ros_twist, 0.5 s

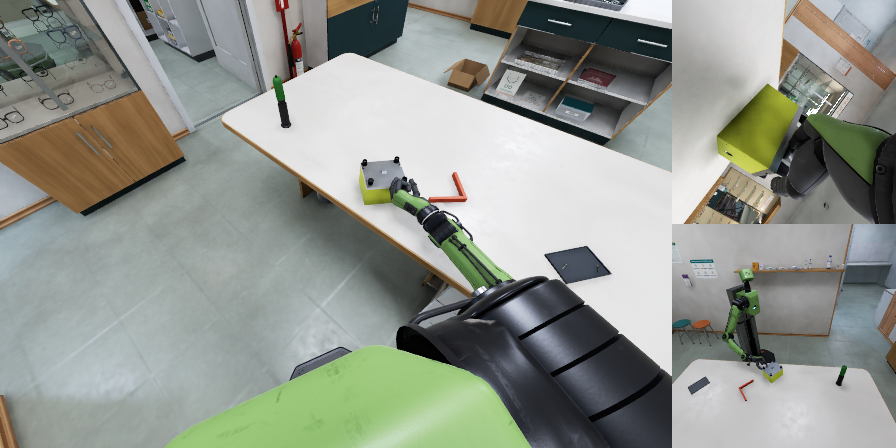R 546 -438 860, 87 -50 0, 50 87 1, 18, tips 15 24 124, 15 71 125, 7 44 67, -10 40 62. Base. Head -22 56. Camera 115 -27 1435, 52 -21 -83, -38 -93 0

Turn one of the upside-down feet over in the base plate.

twist: {linear: {x: 0.002, y: -0.001, z: 0.022}, angular: {x: 0.00, y: 0.00, z: 0.04}}
gripper: {position: 0.019}
thumb: {thumb_x: 0.000, thumb_y: 0.000, thumb_z: 0.000}
index: {index_x: 0.000, index_y: -0.003, index_z: 0.000}
middle: {middle_x: 0.000, middle_y: 0.000, middle_z: 0.008}
ring: {ring_x: 0.000, ring_y: 0.000, ring_z: 0.002}
cmd_vel: {linear: {x: 0.000, y: 0.000}, angular: {z: 0.000}}
head: {pan: 0.00, tilt: 0.00}
